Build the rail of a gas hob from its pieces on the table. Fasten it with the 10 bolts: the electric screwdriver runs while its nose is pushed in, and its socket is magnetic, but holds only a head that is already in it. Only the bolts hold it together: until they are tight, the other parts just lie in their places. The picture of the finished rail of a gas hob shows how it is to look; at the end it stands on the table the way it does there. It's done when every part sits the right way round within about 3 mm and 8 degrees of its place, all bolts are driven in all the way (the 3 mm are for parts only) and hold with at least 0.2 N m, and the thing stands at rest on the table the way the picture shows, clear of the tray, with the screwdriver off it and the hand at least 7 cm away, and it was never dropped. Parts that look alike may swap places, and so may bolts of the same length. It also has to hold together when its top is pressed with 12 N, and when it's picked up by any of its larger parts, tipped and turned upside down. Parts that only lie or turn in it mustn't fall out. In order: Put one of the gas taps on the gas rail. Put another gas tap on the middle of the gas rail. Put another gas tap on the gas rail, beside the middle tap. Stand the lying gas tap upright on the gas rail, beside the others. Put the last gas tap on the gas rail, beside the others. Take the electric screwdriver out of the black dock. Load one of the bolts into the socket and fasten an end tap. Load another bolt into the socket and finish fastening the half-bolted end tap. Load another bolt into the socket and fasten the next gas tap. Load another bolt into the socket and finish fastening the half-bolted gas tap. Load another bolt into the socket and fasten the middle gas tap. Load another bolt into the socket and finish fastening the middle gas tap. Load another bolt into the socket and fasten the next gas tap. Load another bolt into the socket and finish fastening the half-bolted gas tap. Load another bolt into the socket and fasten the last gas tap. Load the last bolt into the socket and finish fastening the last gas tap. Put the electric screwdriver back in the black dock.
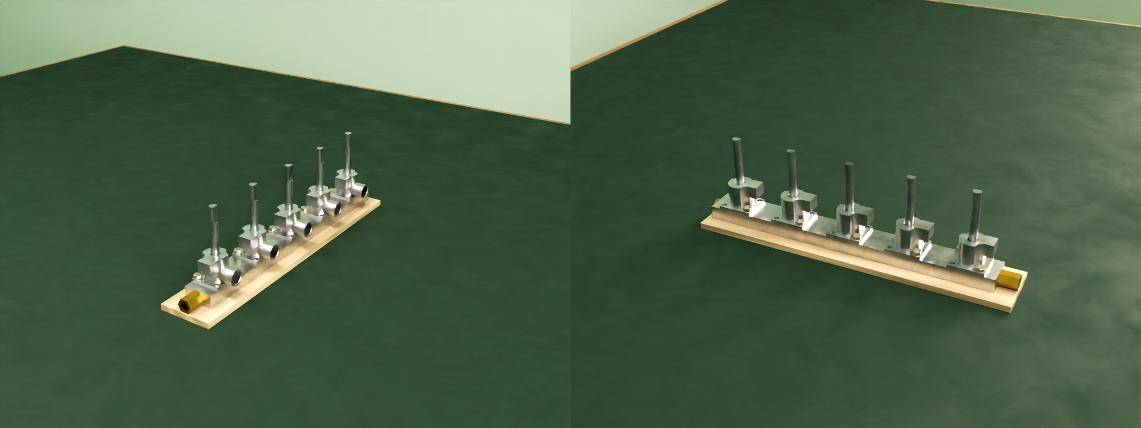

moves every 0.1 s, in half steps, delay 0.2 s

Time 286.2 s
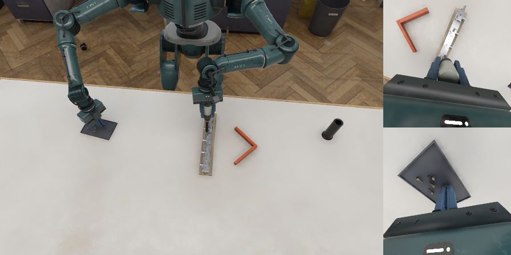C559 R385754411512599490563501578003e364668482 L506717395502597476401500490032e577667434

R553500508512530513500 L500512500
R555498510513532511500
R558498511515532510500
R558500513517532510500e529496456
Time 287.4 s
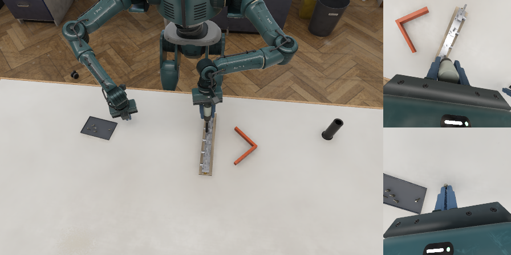C559 R419749418494598521597501524003e379668462 L506718396503597476401500490032e577668434

R560500513518532500500 L500510502
R560500511518532500500
R562498511518532498500 L500512500
R562498513518532496500
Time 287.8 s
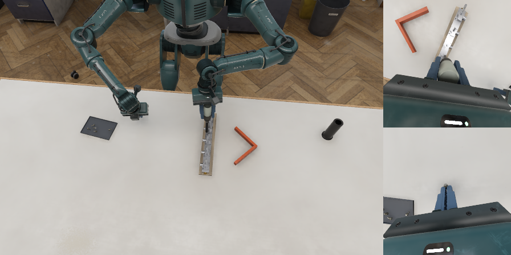C559 R433748420499593536600501499003e388670456 L506718395503597476401500490032e577668434

R562498513518532496500
R564498511517532494500
R563498509517532494500e523514491
R565498509517532492500
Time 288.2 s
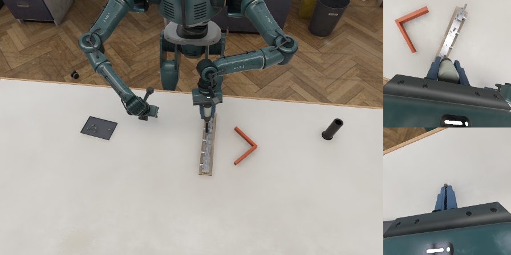C559 R448748423513587548596501472003e396676452 L506718395503597476401500490032e577668434

R565496509515532492500 L500510500
R565496509515532490500
R565496509515532488500 L500510502
R565498509515532488500 L500512502
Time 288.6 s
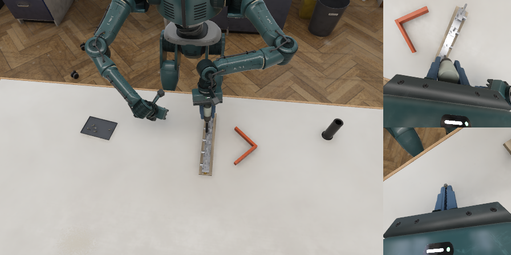C559 R460747424528580553588502452003e399679451 L506719395503597476401500490032e577668434

R565496507515532488500e507518505
R565498507513532486500
R565498507513532486500
R565496505512532484500
